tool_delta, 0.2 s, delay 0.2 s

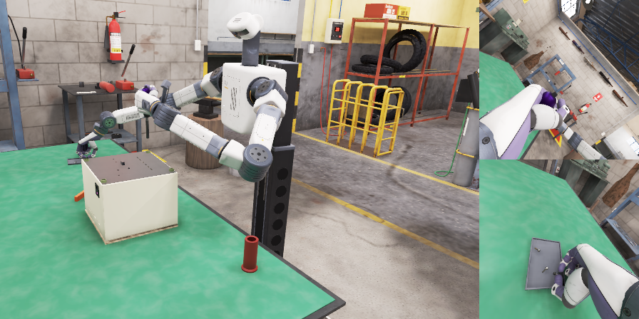R -722 654 1798, 4 98 -19, -100 4 1, 0, tips 18 36 106, 18 58 108, 6 43 74, -10 41 66, -21 39 59. L -312 239 1419, 5 -11 99, 99 12 -4, 0, tips 35 -64 103, 20 -37 69, 5 -36 69, -9 -32 64, -22 -30 62. Base. Camera 655, 2 32 95, 100 -5 0

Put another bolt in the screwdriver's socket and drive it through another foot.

R497500508500500500501t500500500i500500500m500500500l500500500 L500500500500499500500t498498499i501492490m500490489r499489487l500490484 B500500500
